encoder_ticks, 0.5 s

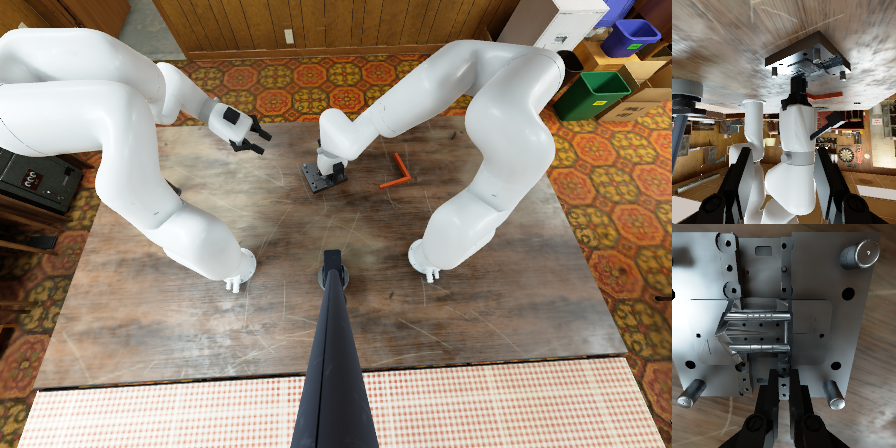R joints 31 14 13 134 -6 32 -154, 381 -16 49, 1 2 -100, 38 -92 -1, 9. L joints 28 11 -41 125 52 93 34, 429 219 190, -30 -81 -51, 94 -34 0, 52. Camera -104 -3 782, 36 -2 -93, -5 -100 0
2397,2205,2199,3570,1984,2412,295,9,2369,2178,1577,3469,2641,3111,2438,52

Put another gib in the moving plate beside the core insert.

2397,2205,2197,3574,1980,2411,297,0,2369,2177,1576,3470,2641,3110,2438,52
